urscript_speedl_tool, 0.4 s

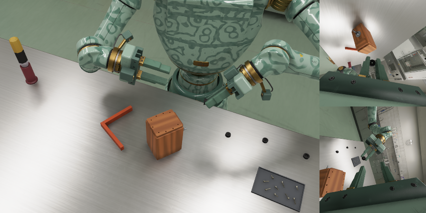R 14 621 613, 96 19 -23, 16 -98 -12, 44. L 147 693 579, -75 63 -21, -17 -49 -86, 17. Base. Camera 933, 0 78 63, 100 0 0

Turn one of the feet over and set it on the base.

speedl(in_tool([0.005, 0.002, 0.083, 0.20, 0.15, -0.45]), a=5) # right
rq_move(154) # right
speedl(in_tool([-0.096, 0.021, -0.016, 0.16, -0.44, -0.53]), a=5) # left
rq_move(255) # left
set_base([0.000, 0.000, 0.000])
